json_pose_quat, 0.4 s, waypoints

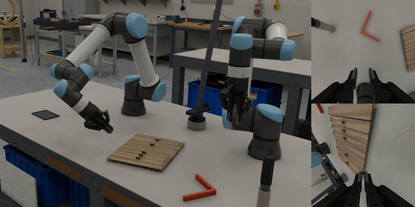R 517 -135 99, -56 45 -70, 33 -66 -68, 6. L 399 432 271, 1 1 -100, 0 -100 -1, 28. Camera 1555 1042 698, -72 -62 -29, -66 75 3
{"right": {"position": [0.517, -0.135, 0.099], "rotation": [0.319, -0.883, -0.265, 0.220], "gripper": 0.006}, "left": {"position": [0.399, 0.432, 0.271], "rotation": [0.007, -1.000, 0.000, -0.006], "gripper": 0.028}}

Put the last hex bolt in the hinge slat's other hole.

{"right": {"position": [0.525, -0.019, 0.094], "rotation": [0.279, -0.884, -0.103, 0.360], "gripper": 0.005}, "left": {"position": [0.399, 0.431, 0.271], "rotation": [0.005, -1.000, 0.000, -0.007]}}
